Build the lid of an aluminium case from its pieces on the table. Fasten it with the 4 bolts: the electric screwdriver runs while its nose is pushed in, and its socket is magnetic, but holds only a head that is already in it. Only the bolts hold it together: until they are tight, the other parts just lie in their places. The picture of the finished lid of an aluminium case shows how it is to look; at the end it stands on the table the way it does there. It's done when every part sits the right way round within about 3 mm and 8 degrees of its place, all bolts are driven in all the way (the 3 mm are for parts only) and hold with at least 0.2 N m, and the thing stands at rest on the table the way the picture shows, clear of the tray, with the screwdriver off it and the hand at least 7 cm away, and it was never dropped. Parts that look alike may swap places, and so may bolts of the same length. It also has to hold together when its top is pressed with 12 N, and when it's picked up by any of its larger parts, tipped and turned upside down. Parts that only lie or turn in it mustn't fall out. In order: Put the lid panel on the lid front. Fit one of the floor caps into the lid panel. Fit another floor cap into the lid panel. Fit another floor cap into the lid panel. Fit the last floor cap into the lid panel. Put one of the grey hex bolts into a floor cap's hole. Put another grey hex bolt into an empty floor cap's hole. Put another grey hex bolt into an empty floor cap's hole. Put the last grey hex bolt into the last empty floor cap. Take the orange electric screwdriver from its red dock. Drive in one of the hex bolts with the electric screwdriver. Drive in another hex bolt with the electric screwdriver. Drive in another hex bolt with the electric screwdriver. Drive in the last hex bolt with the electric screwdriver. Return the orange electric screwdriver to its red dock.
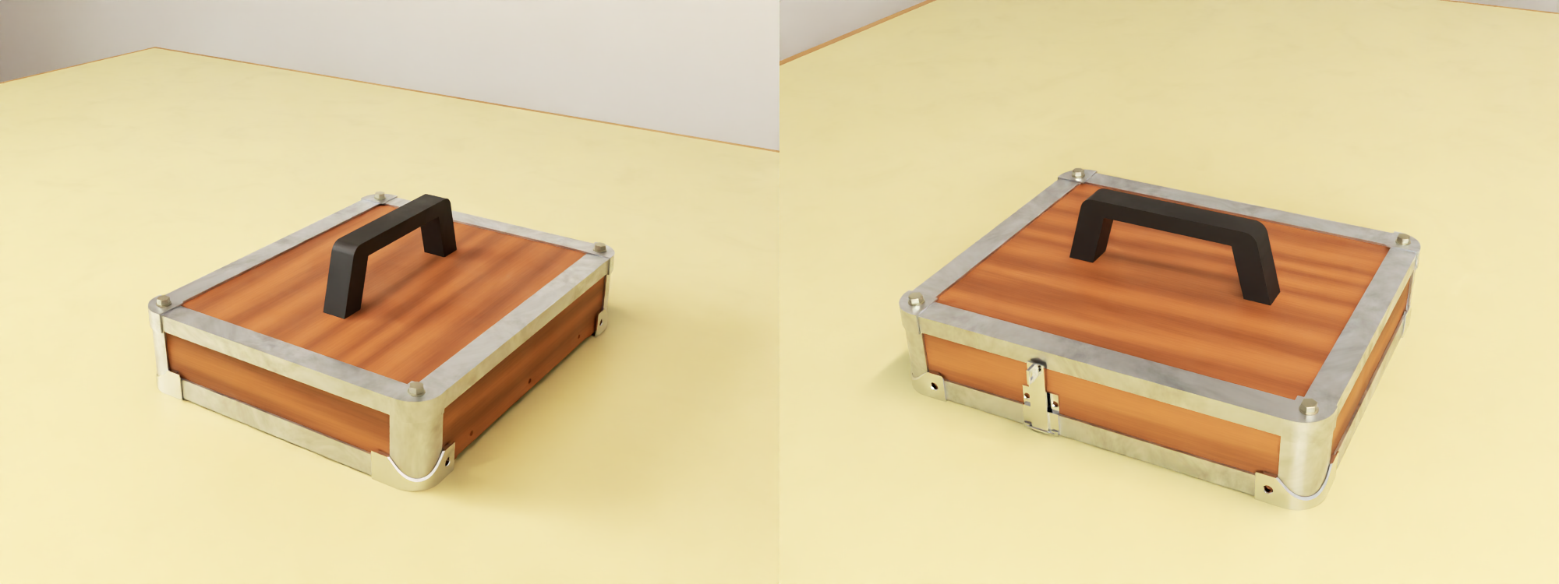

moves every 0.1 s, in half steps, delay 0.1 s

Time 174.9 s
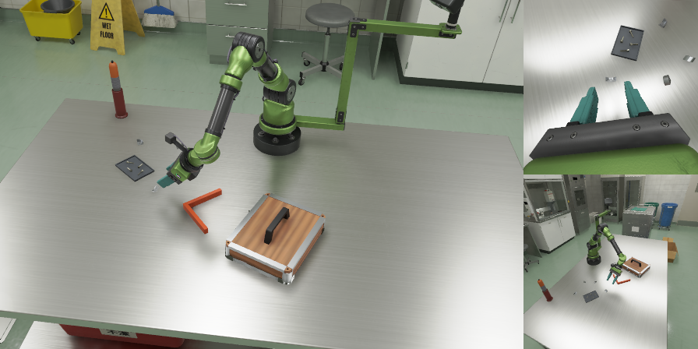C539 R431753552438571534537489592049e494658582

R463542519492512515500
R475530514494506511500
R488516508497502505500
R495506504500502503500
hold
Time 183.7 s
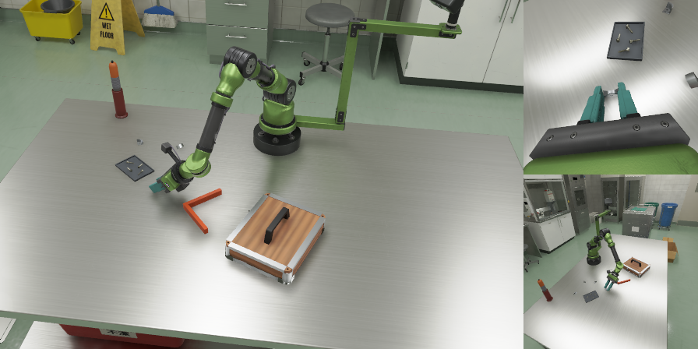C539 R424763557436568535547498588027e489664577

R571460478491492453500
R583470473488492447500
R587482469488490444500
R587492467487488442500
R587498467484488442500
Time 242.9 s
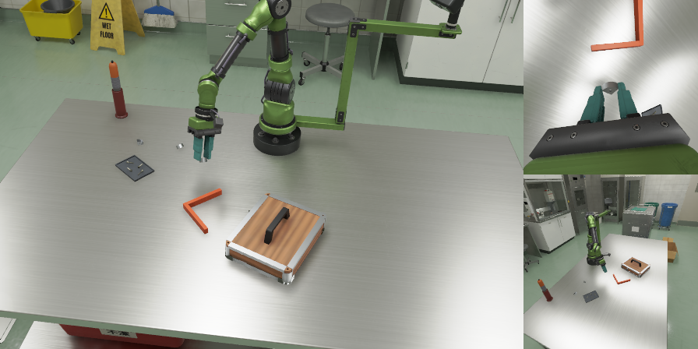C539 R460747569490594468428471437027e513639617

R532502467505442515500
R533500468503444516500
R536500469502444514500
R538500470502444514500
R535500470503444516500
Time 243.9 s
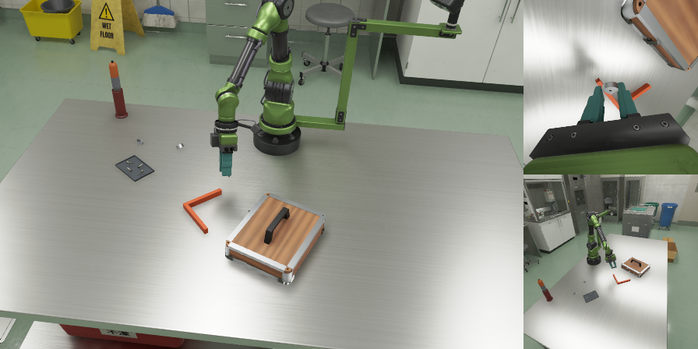C539 R480747552498594467531469410027e515639615

R540500473500444516500
R540500473500444516500
R542502475499444514500
R542504475497444515500
R543506476497444515500
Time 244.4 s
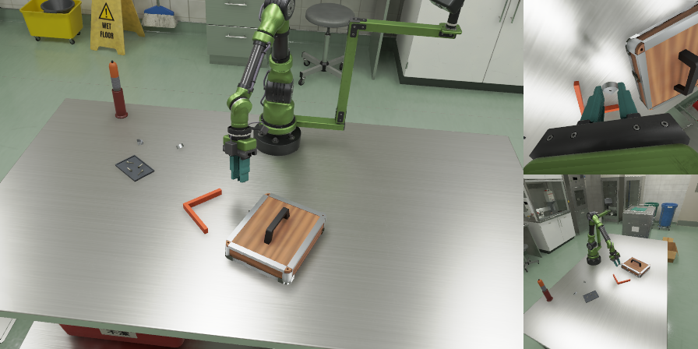C539 R491747545502594467576477440027e516639614

R544508478497444515500
R544508478497444515500
R544508478497444515500
R546506476496444514500
R544506478496444514500
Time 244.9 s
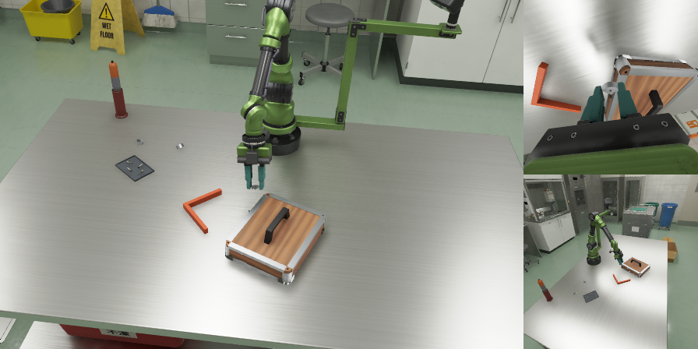C539 R503749539505594467599490489027e517640610

R541508480496450514500
R535508483496460511500
R525506489497472508500
R516504494497482505500
hold
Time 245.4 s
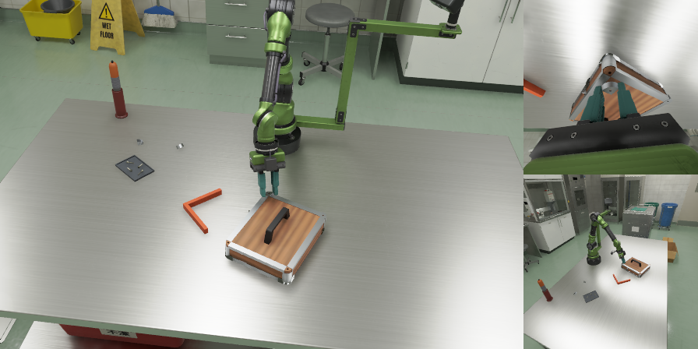C539 R512751534508594466596501527027e518641606

R502500499500498500500
hold
hold
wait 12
R500500503
R498500504
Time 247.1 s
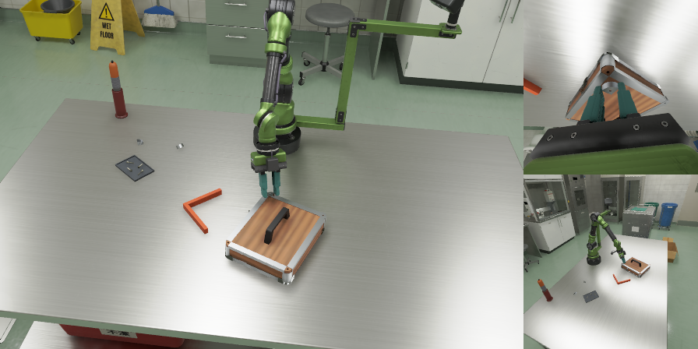C539 R513751534508594466596502529027e518641606

R497500508
R496500517
R496502520
R496504520
R496506517
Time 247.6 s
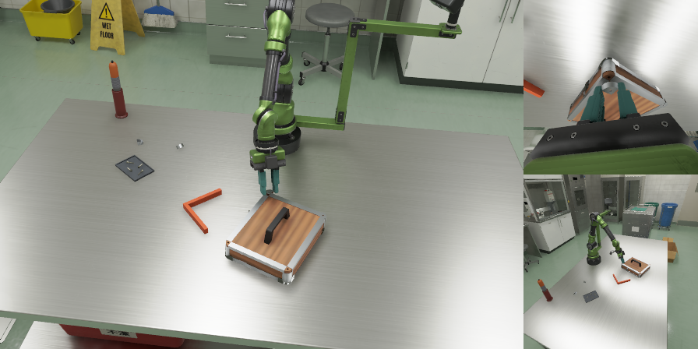C539 R512752537508594466596502529027e517640608

R496508511
R498510507
R500512500
R502512496
R502508496
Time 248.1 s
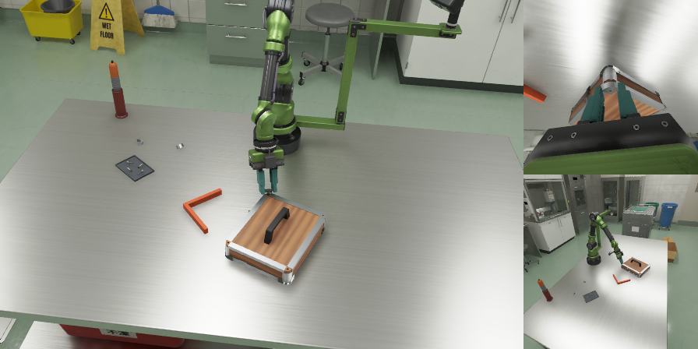C539 R511754540508594466596502529027e517640608

R500506497
R500504497
R500504497
hold
hold
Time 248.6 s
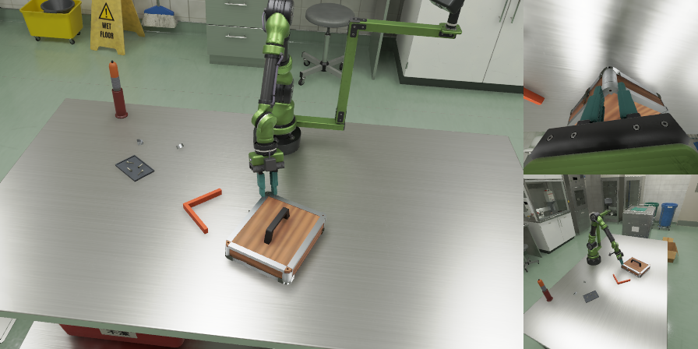C539 R511756540508594467596502529027e517641606

hold
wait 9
R502500499500500500515
R502500499500500500508
hold
hold
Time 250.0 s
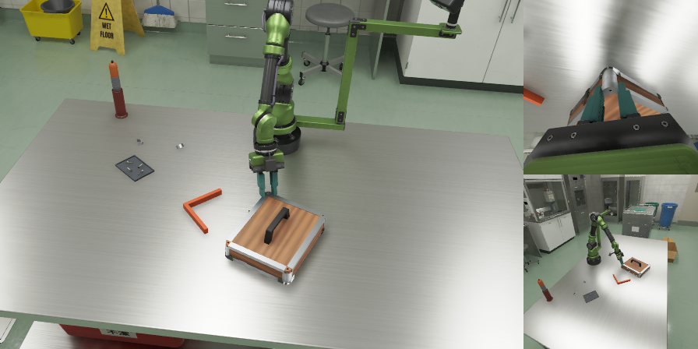C539 R511756539508594467596502529027e517641606

hold
hold
R498498501
R498492501
R497486503
R498482504
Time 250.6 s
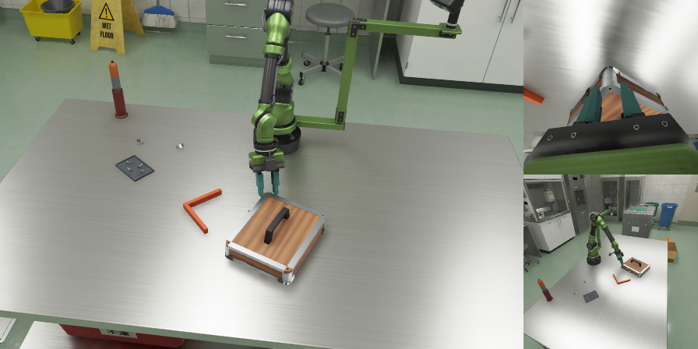C539 R511755540508594467596502529035e517641606

R500482506
R500486506
R500490503
hold
R500500500
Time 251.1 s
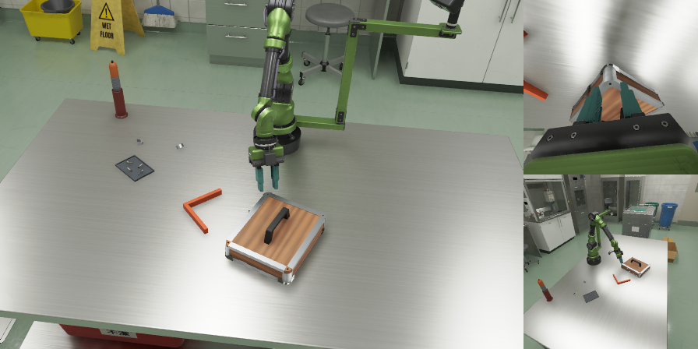C539 R511751541508594467596502529035e518639611

hold
hold
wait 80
R498500501500500500505
R493500504500504497500
R484500509502510496500
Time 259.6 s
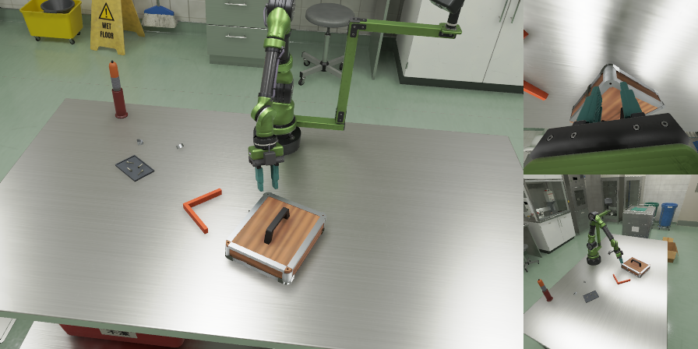C539 R511751541509594467596501529035e518639611

R468502515503522492500
R453502522504532486500
R437500528506542482500
R425498533509548479500
R422498536510552478500
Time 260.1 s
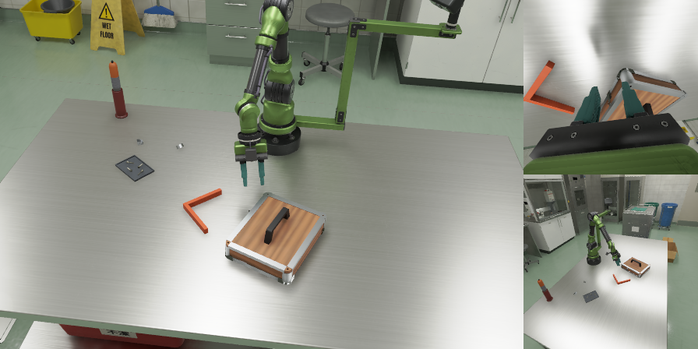C539 R498751546511594468599489500040e516639612

R422498536509554479500
R422500536509552479500
R425504539511552480500
R429504543511552480500
R432502546511554480500
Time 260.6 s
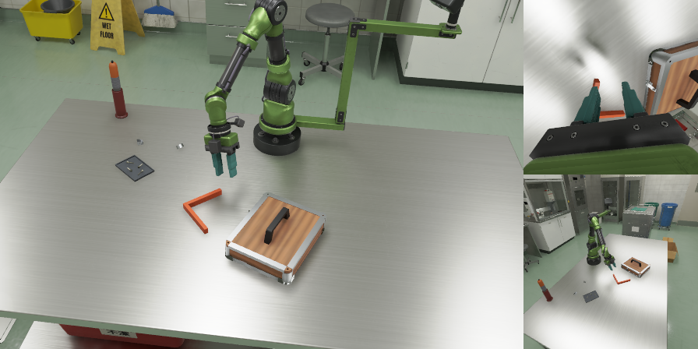C539 R477751557515594470583472451040e510640610

R434500549511554480500
R435500554513552481500
R438500557513552481500
R440500560513552481500e473512481
R444502564513552481500
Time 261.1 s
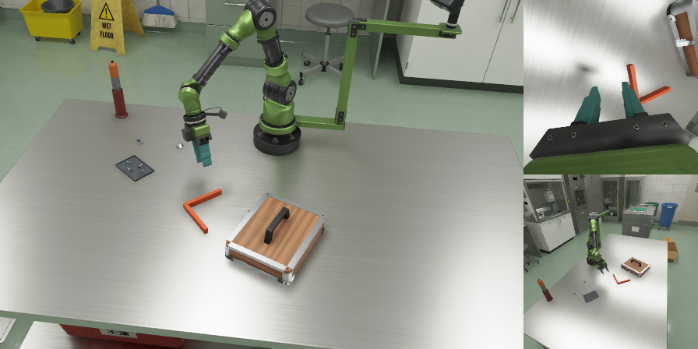C539 R461751570518594472546467418040e502643607

R450502567513552481500
R454504572516554481500
R458506574516554481500
R462512575516552481500
R463520577514552483500
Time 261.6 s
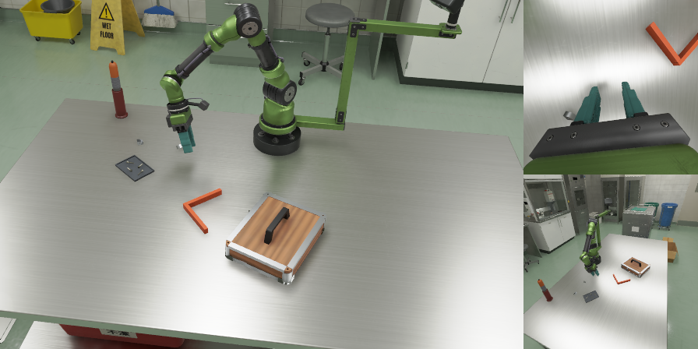C539 R447752591522594474489476403040e494647603

R463528577515550484500
R462534575517550483500
R464536568514544485500
R469534559511536488500
R477526544509528492500
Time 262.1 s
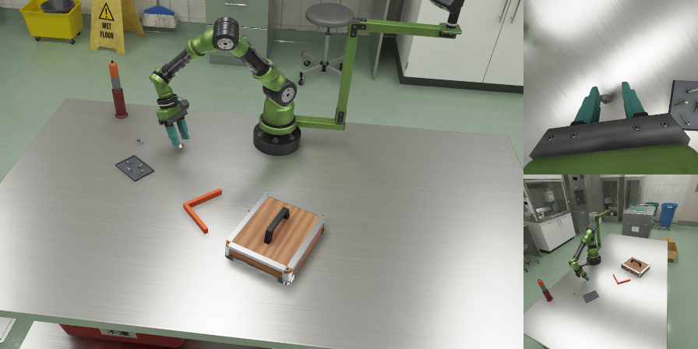C539 R437761611526594476445494417040e478656600

R485520529506518495500
R492512515503508497500
R498504504503502500500
hold
R500500500500500500500
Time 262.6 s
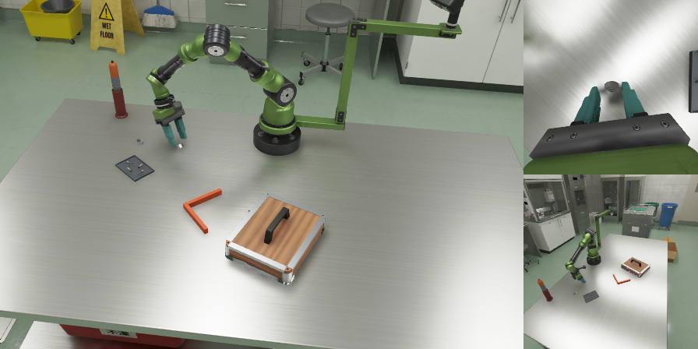C539 R434764616527594477435500424040e471661600

R500500500
hold
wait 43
R500502500500502500500
R499504498500506500500
R499508498500512500500
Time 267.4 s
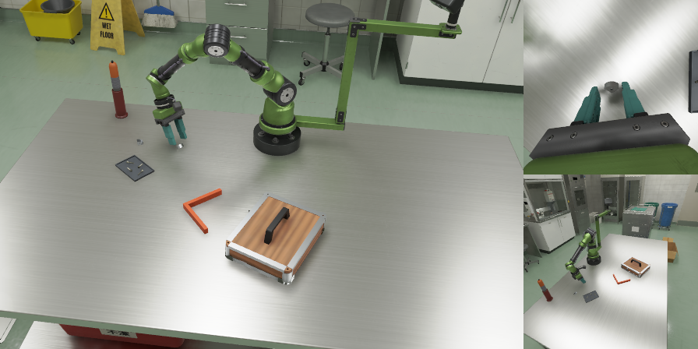C539 R434764616527594477435500424040e471661600

R500514500500514500500
R500516500500514500500
R498514501500512500500
R498510501
R500508500500502500500
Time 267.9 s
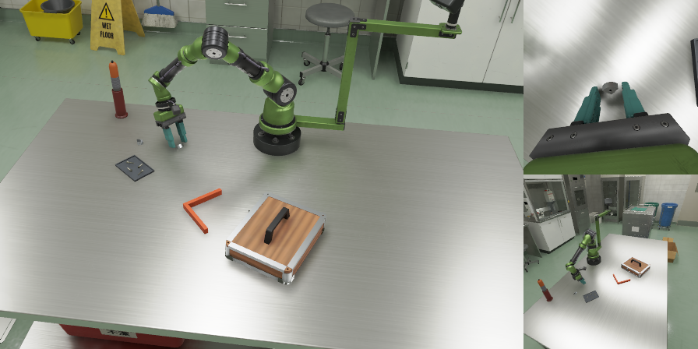C539 R434768616524594474426500432040e470663600

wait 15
R500502500500500500482
hold
hold
hold
hold
